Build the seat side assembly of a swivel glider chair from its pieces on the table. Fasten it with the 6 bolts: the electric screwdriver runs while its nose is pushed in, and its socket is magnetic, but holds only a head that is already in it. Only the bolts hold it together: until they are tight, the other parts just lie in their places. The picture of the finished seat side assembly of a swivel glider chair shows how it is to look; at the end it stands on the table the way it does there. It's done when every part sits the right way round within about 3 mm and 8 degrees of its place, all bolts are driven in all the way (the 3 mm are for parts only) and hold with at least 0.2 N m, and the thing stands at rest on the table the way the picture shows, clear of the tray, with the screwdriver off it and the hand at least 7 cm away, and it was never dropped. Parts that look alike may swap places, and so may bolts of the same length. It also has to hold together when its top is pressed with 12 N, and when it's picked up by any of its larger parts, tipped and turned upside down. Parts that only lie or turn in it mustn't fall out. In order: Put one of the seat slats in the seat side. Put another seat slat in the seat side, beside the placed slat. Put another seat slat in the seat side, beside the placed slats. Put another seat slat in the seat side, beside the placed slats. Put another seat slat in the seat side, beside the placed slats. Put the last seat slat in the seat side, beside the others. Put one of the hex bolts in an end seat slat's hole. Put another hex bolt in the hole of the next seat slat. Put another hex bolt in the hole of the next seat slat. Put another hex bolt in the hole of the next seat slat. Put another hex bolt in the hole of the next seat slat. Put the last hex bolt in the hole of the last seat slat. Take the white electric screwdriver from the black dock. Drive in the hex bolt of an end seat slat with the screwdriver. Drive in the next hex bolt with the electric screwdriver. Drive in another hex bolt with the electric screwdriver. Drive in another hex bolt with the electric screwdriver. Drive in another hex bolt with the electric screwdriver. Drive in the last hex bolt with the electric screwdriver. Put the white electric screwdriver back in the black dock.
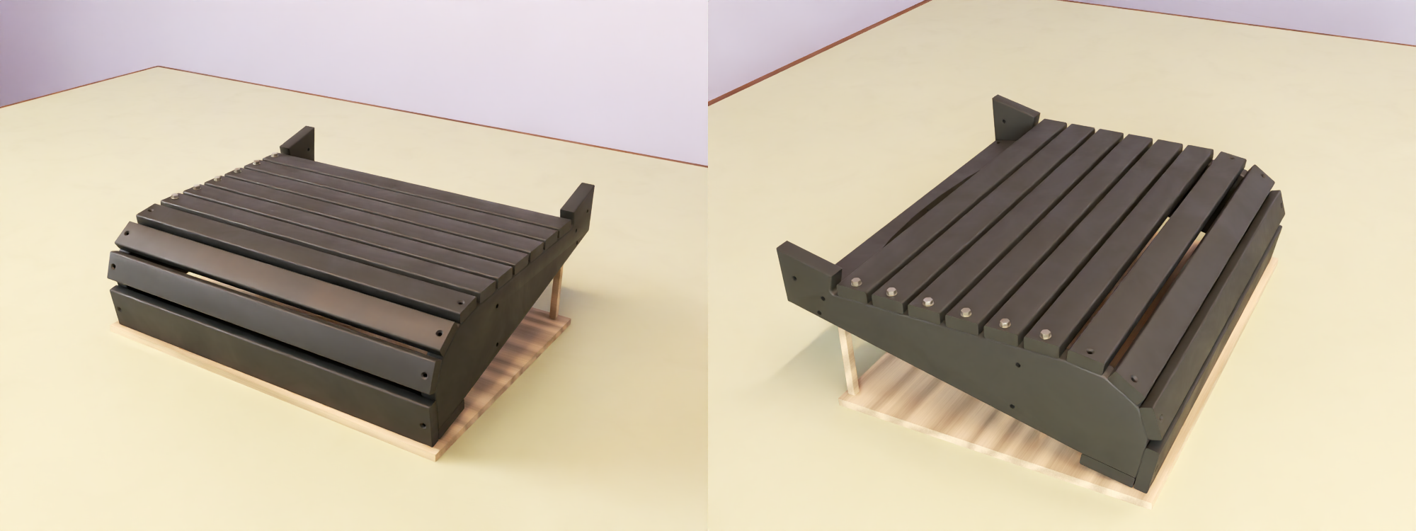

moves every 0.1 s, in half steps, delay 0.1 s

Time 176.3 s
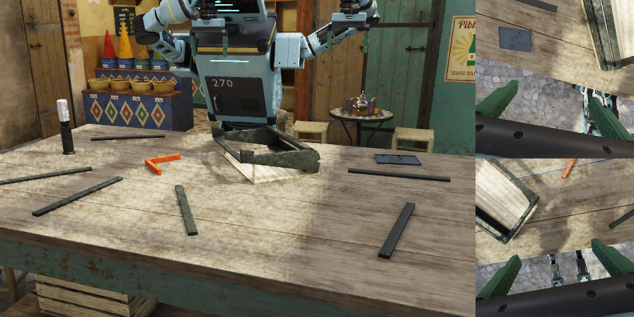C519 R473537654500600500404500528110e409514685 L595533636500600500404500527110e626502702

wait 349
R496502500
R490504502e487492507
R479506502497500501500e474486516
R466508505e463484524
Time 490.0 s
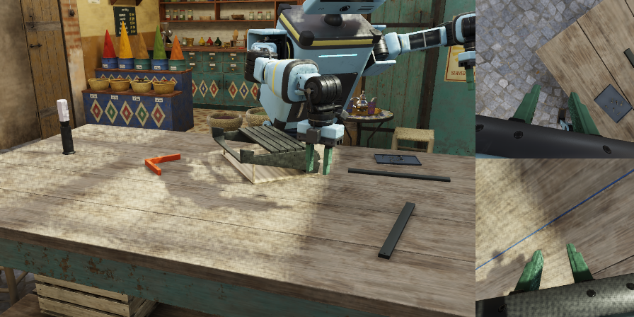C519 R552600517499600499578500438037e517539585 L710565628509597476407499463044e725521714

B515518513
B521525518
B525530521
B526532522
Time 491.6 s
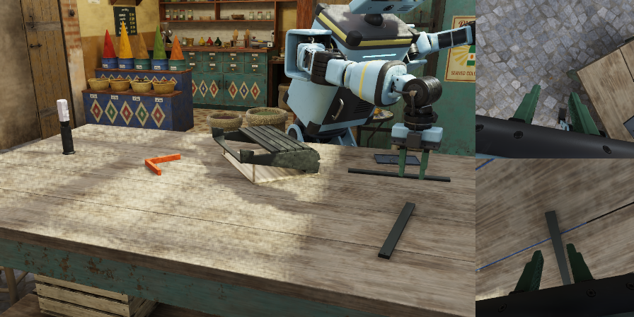C519 R610600506500600499586500449037e566539569 L752565637512597478413500451044e756521725

hold
hold
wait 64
R500502500
R500506500
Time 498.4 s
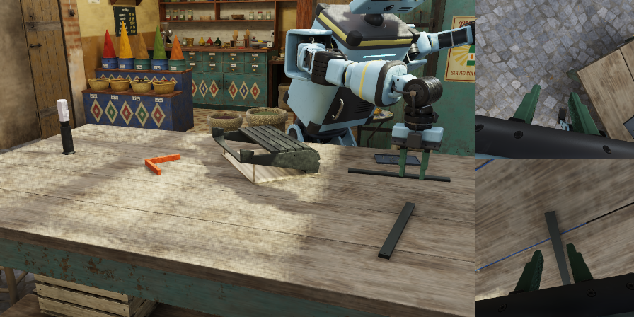C519 R610600506500600499586500449037e566539569 L752565637512597478413500451044e756521725

R500514500
R500526500
R500536500
R500540500
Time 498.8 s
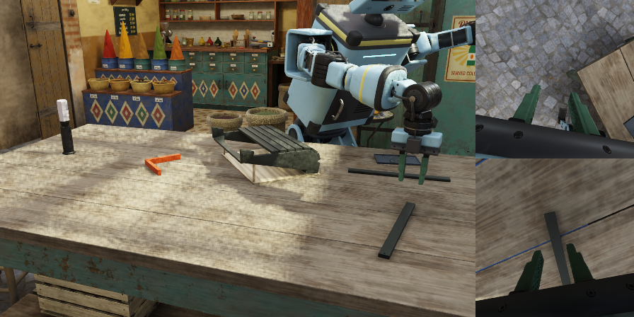C519 R610605506500600499586500449037e567540569 L752565637512597478413500451044e756521725

R499542502
R501542503
R502536501
R503526499
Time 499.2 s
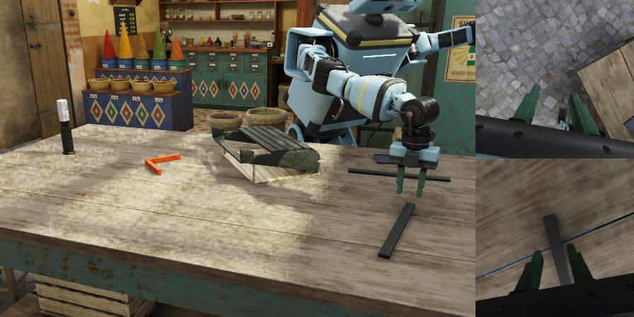C519 R610614507500600499586500449037e568545570 L752565637512597478413500451044e756521725

R501516498
R500506500
hold
hold
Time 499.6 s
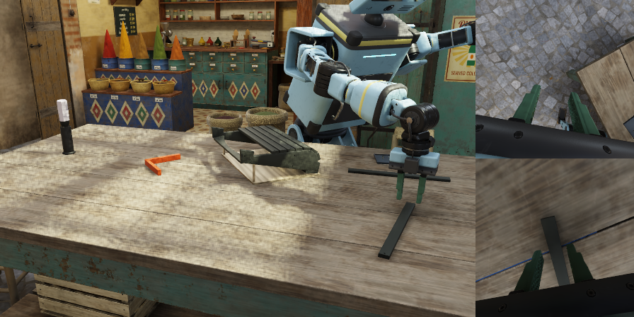C519 R610617506500600499586500449037e569547570 L752565637512597478413500451044e756521725

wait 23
R500504500
R500510500
R500518500
R500524500
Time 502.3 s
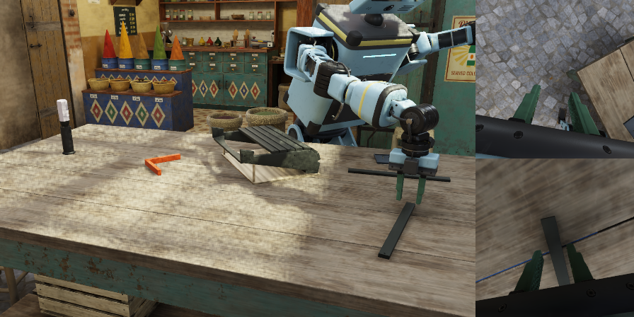C519 R610618506500600499586500449037e569548570 L752565637512597478413500451044e756521725

R500524500
R503522499
R502516501
R500510500
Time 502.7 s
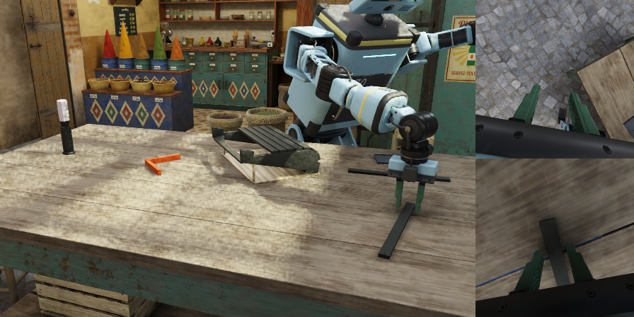C519 R610623506500600499586500449037e571551571 L752565637512597478413500451044e756521725

hold
R500500500
R502500501500500500463
R500500500
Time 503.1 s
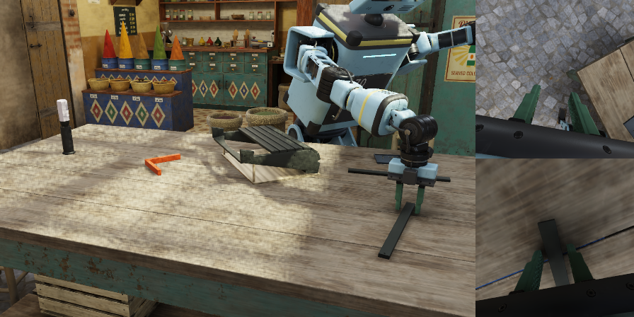C519 R610624506500600499586500449037e572552571 L752565637512597478413500451044e756521725

hold
hold
hold
hold
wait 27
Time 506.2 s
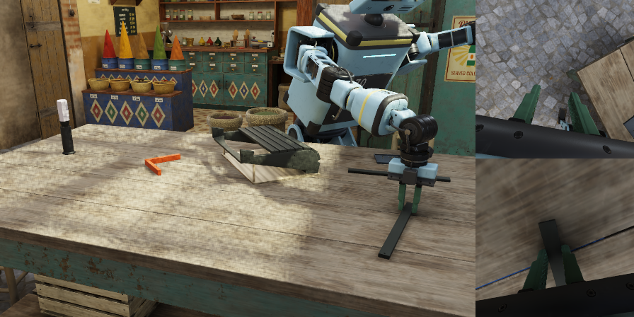C519 R610624507500600500586500449022e572552571 L752565637512597478413500451044e756521725

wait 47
R500498500
R500494500
R500488500
R501478503500498500500
R504470509500496500500
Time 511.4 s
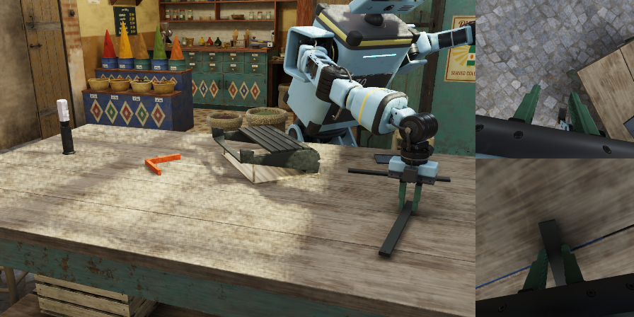C519 R610622507500600500586500449022e571551571 L752565637512597478413500451044e756521725

R511466519501492498500e476474494
R516464531503486499500
R521466542503480499500
R527472552503474499500
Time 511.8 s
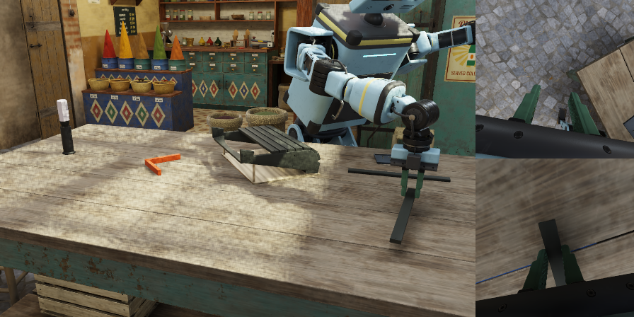C519 R613615512501600501590500456022e566546570 L752565637512597478413500451044e756521725

R533474559504470497500
R536480566504468497500
R537482568504466497500e482486500
R539484569505466496500
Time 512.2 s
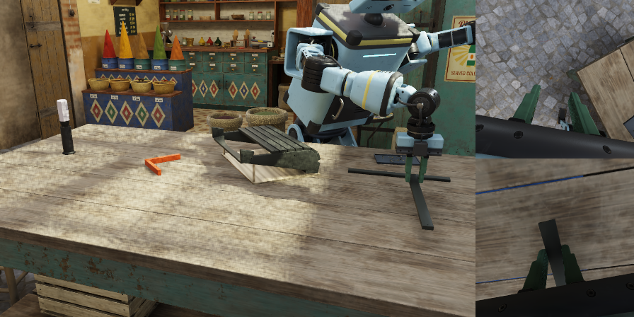C519 R619610523502600503597499475022e560543570 L752565637512597478413500451044e756521725

R537484568505466496500
R539482569503466495500
R539484569503466495500
R540484570503466495500e507490499
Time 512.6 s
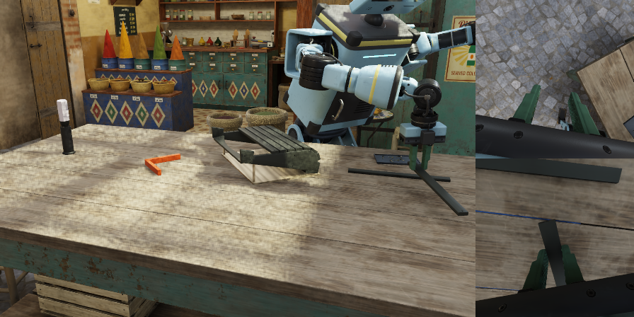C519 R629606541504600506600496504022e558541570 L752565637512597478413500451044e756521725

R538482571502466496500
R537482568502466496500
R539484569503466495500
R540482570503466495500
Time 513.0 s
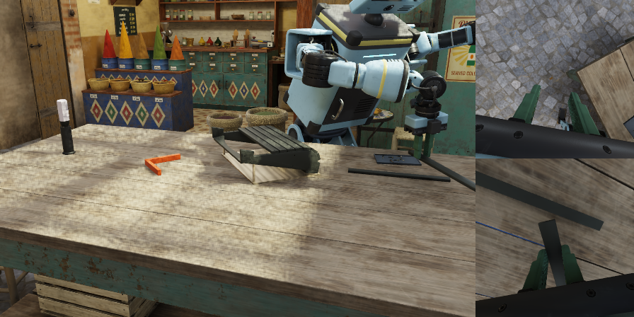C519 R637602556505599509595492530022e560540569 L752565637512597478413500451044e756521725

R538482571503466495500e523492498
R538482571504466493500
R539480569502466492500
R536480570501466494500
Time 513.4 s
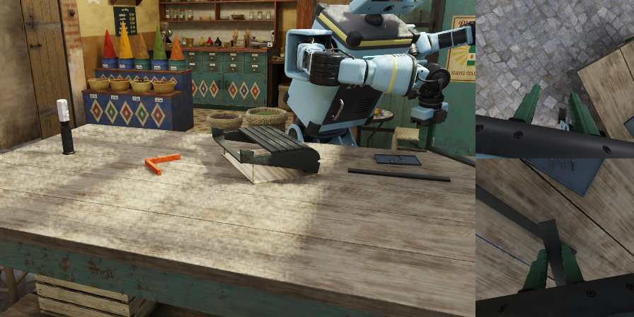C519 R646598572507599513583487554022e565539569 L752565637512597478413500451044e756521725

R535482567501468494500
R535484567501468494500e535494502
R537486568502468492500
R538486567502468492500
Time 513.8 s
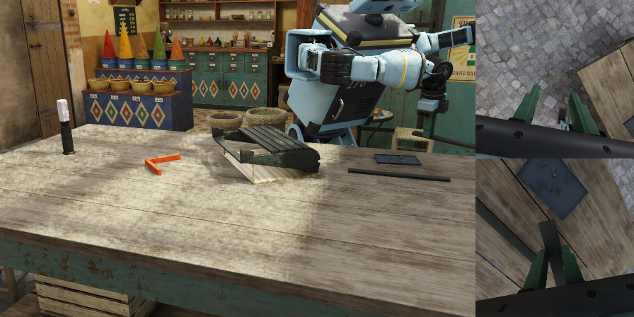C519 R654595587508599515566483573022e572538569 L752565637512597478413500451044e756521725

R535486563502470492500
R529484553501474494500e533492506
R523488543501478494500
R519490532500484496500
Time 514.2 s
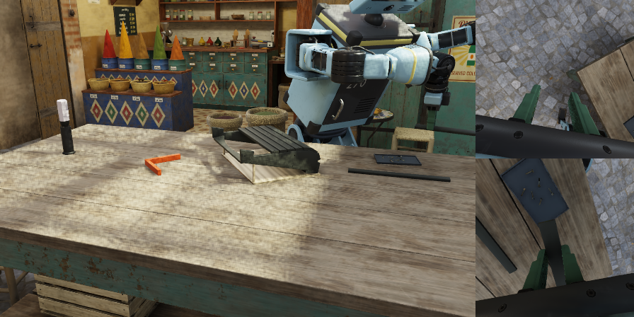C519 R661591600510598518548480586022e581538571 L752565637512597478413500451044e756521725

R511494522501490498500
R505496512501494498500
hold
R502500501
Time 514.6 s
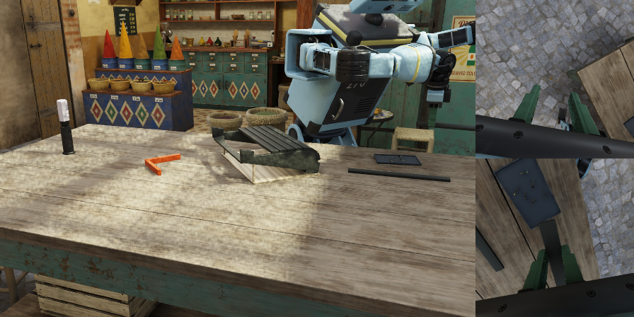C519 R663590604510598519541478589022e584537571 L752565637512597478413500451044e756521725

hold
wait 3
B499499498
B498496494
B496492489
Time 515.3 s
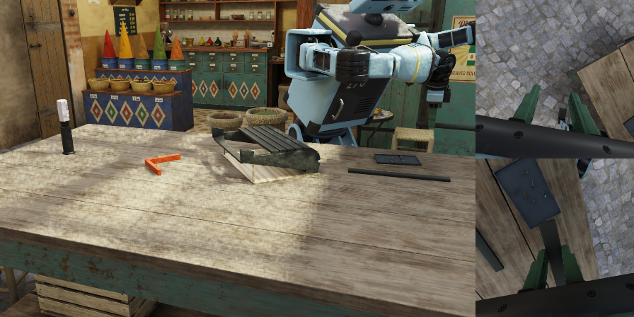C519 R663591604510598519541478588022e584538572 L751565636512597478413500451044e756521725

B494487483
B491484478
B489481473
B488478468
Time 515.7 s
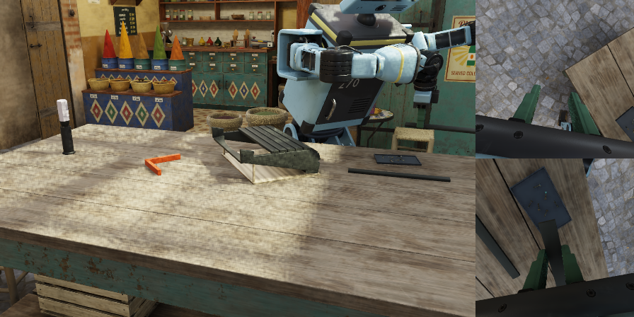C519 R651591601511598519546478586022e572538573 L741565628511597477410500456044e752521718

B487474463
B485472460
B483469457
B482467454
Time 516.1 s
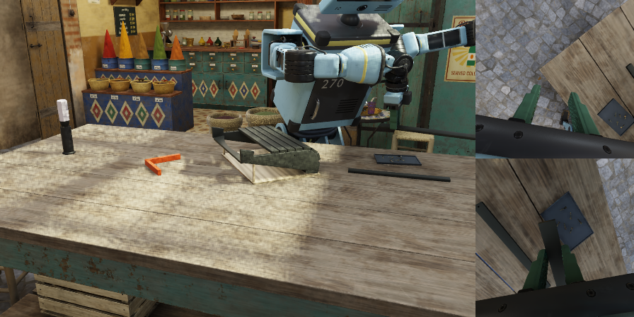C519 R626591597513598517556478580022e546538578 L719565614508597476406500467044e740521702

B481466452
B480466450
B479464448
R499498502498500499500 B479463446
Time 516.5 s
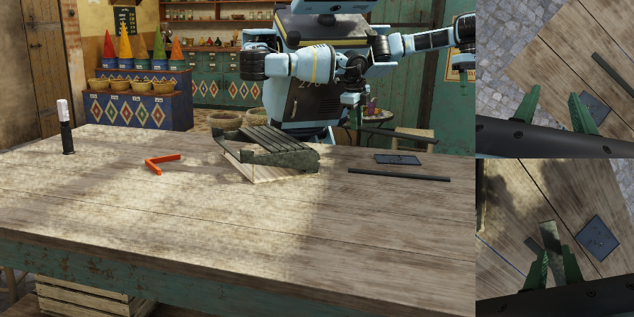C519 R593591597516598515567478571022e512538589 L687565599504597475402500481044e722521684

B479464447
B480464448
B480464449
R502500501 B481465450
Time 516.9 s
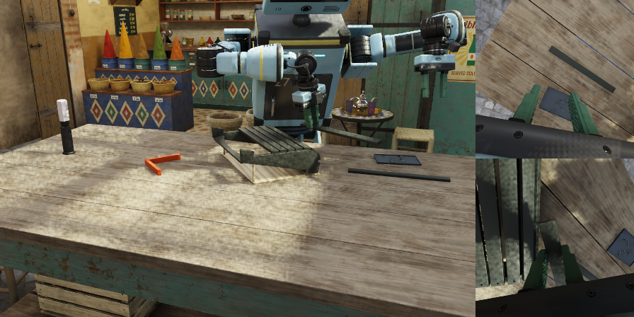C519 R558590602518598512578479559022e477538608 L651565589500597475400500498044e700521666

B481467452
B482469455
B484470458
B486473462
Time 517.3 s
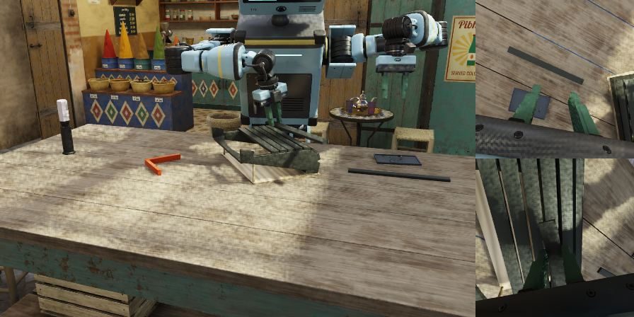C519 R528590612520598509586478547022e448538630 L618565585497597475401500512044e677521654

B487476465
B488479469
B490482475
B493486480
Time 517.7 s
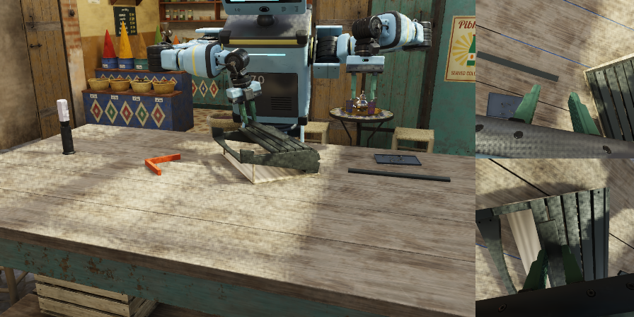C519 R508590621520598507590478538022e429538648 L595565585494597475403500522044e659521647

B495490485
B496493490
B498496496
hold
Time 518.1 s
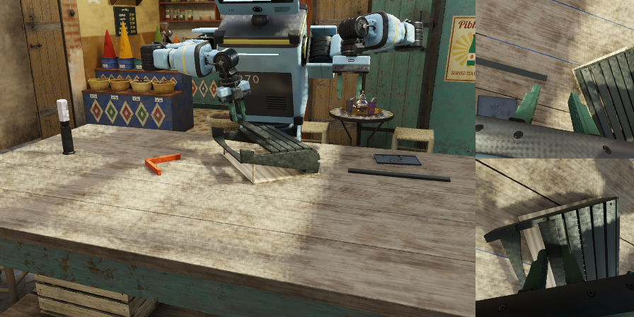C519 R500590625521598506592479534022e421538657 L586565586493597475403500526044e651521645

hold
hold
hold
hold
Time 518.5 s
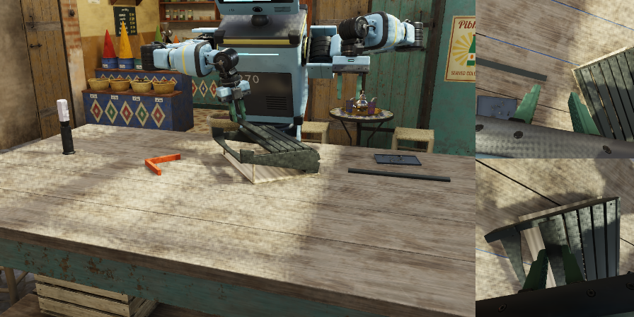C519 R500590625521598506592479534022e421538657 L586565585493597475403500526044e651521645

hold
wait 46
R500500500
R498504499
R496510495
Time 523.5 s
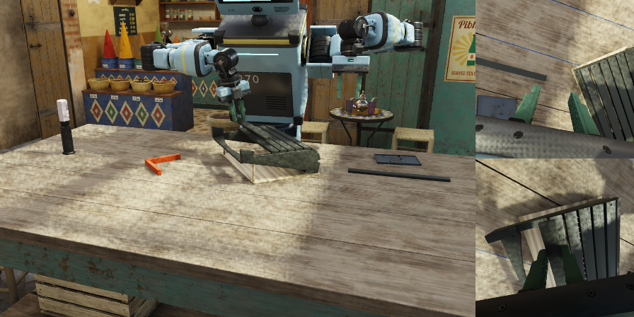C519 R500591625521598506592479534022e421538657 L586565586493597475403500526044e651521645

R494520495
R494528495
R496530495500500500500
R496526498
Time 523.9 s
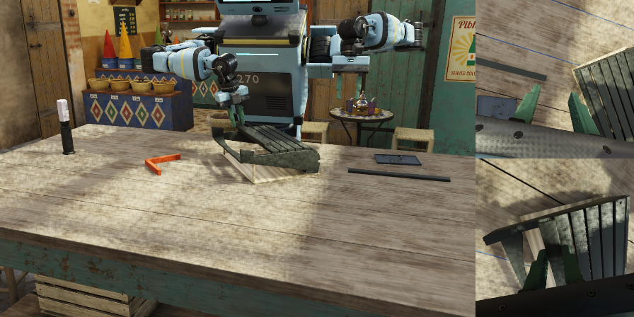C519 R499595624521598506592479534022e420540658 L586565586493597475403500526044e651521645

R498518499
R500510500
R500504500
R500502500
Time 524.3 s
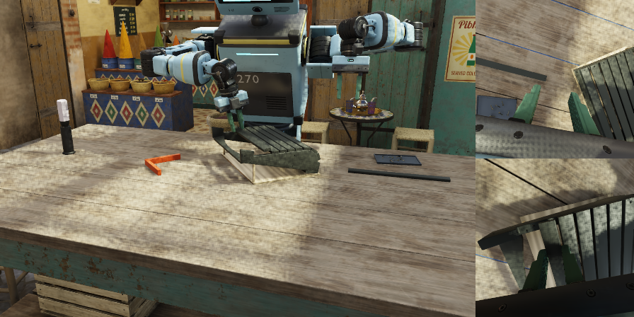C519 R499599624521598506592479534022e420542658 L586565586493597475403500526044e651521645

hold
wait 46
R502502501503502499500
R502506501
R500506500
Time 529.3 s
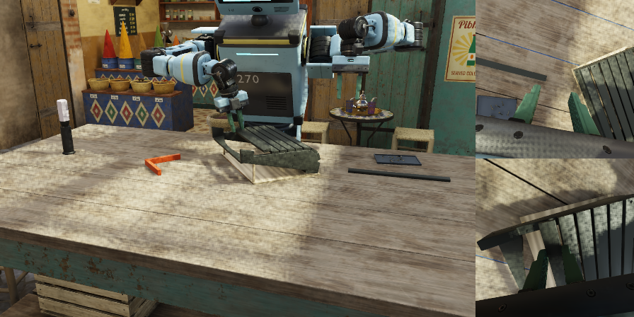C519 R499599624521598507592478533022e420543658 L586565586493597475403500526044e651521645

R500504500
R500504500500500500515
R500502500500500500506
hold
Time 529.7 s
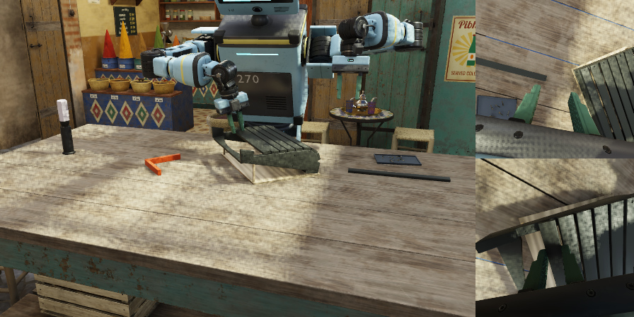C519 R499601624521597507592478533028e420544658 L586565586493597475403500526044e651521645

hold
hold
R498496499
R498490499
R500480500499500502500
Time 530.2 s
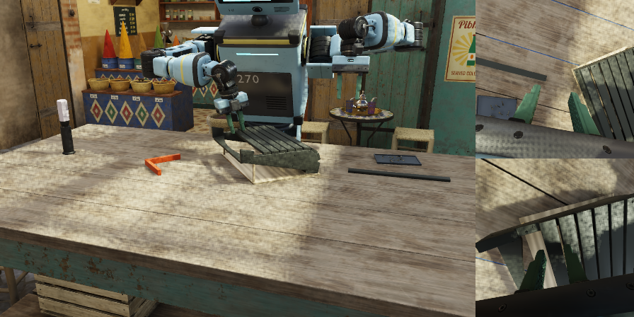C519 R499600624521598507592478533028e420544658 L586565586493597475403500526044e651521645

R500472500497500505516
R498462499496500512500e512462490
R496460498493500519500
R495464497491500522500
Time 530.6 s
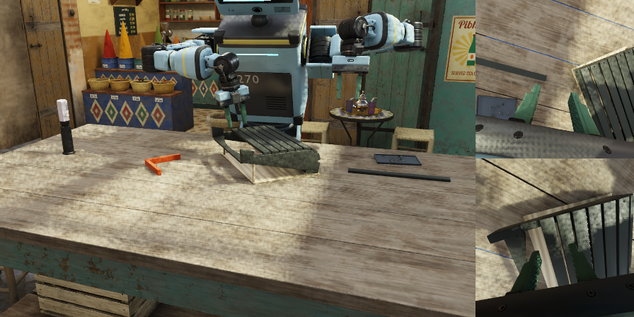C519 R498593623515599505593485533044e421539657 L586565586493597475403500526044e651521645

R495470497494500521500
R495480497494500515500
R496490498497498510500
R497496501
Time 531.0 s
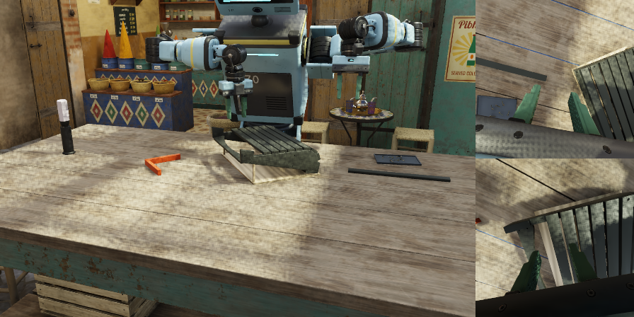C519 R497587623501600500594499534044e426531654 L586565586493597475403500526044e651521645

hold
hold
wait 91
R496498500500502500500 L500502500500498500500
R491498500498504499500 L501502498502496501493
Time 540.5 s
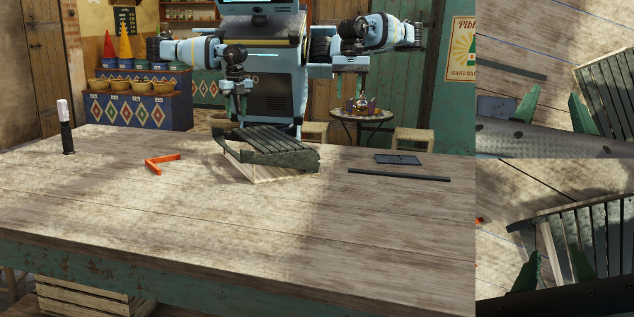C519 R497587623500600500594500534044e426530654 L586565586493597475403500526044e651521645

R480496503498508499500 L503506499502494501500
R466492505499512502500 L505510498504488502500
R451488508499518502500 L510516498504482505500
R439484509498524499500e451486534 L511520497504478505500
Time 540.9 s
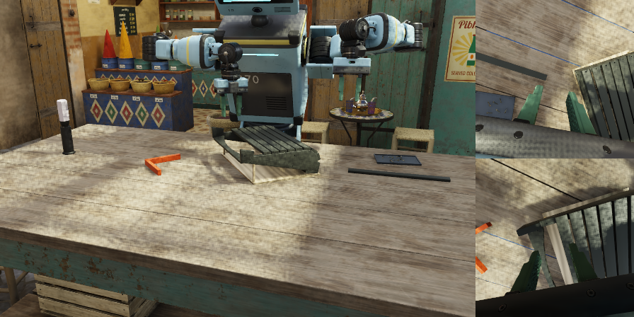C519 R491586624500600499596501527044e423530656 L587567585494597477402498519037e651521645

R429482511498528499500 L513524497504474505500
R424482513497532501500 L513524497506470505500
R421484514499534502500 L513528496509466505500
R419482513498534499500 L513526496509466505500
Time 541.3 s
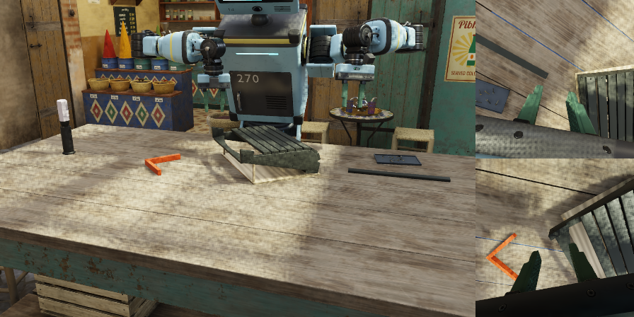C519 R475582626500600497600501505044e410528665 L589572584494598480400494497037e652523645

R418482512498534499500e446490558 L515526497507468504500
R415478513497534501500 L515528497507468504500e502506501
R412474513497534501500 L515526497506466505500
R411474511498532499500 L513522496504466505500
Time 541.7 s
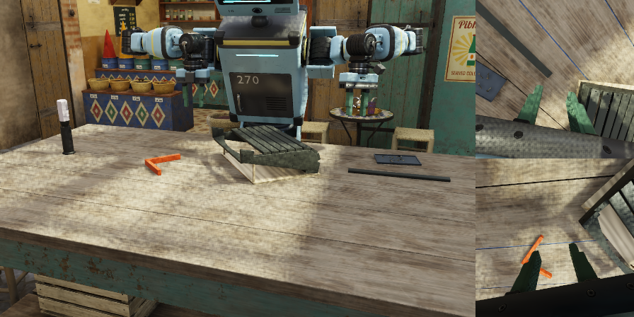C519 R457577629499600495598500479044e398526678 L593578583495599484404491472037e651525645

R410482513500534500500 L516532499508466502500
R411476511498534499500 L515526497507466504500
R414478510498534499500 L515528497507466504500
R419480510498534499500 L514528498506466501500
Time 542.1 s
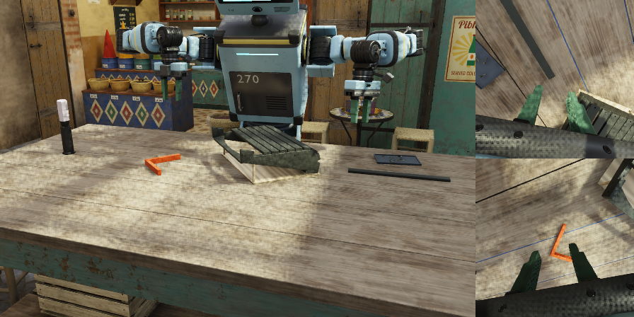C519 R439573631499600494590498457044e390525692 L596583583496599488414491450037e652526645

R421482509497532501500 L514528498506468501500
R422484512496532500500 L513528496506468501500
R427484512496534498500 L515526497506466501500
R430484509498536499500e489496539 L515526497506466501500e497498496
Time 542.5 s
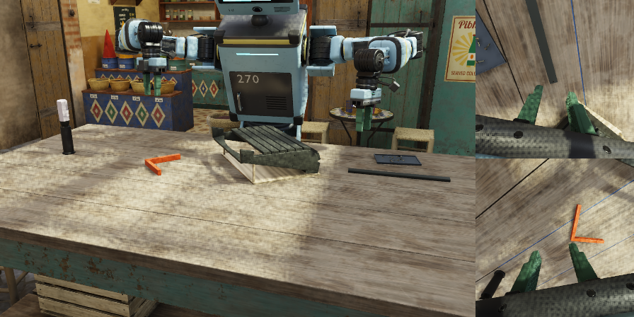C519 R419568634498600492574496433044e385526704 L599590582498600493432493427037e651528644

R444486508498534499500 L516526495504466500500
R457490505496532498500 L516530495504466500500
R474496502496532498500 L515530497507470499500
R490496502496534498500 L513520497504472500500
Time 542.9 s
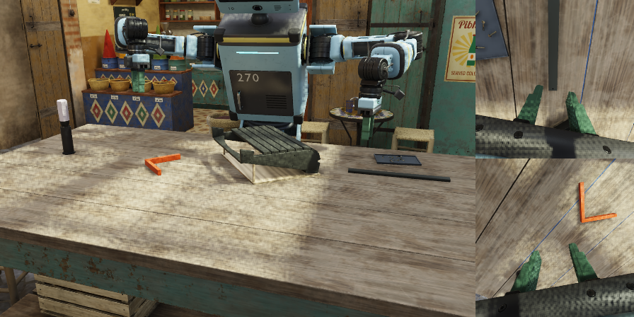C519 R408566636498599490554493416044e383526711 L603597581499600497453497412037e651528643

R497498501496534498500 L510516498503476499500
R500498500497534496500 L509514500503482499500
R500498500497534496500 L504510500503488499500
R500500500497534496500 L503506499500492500500
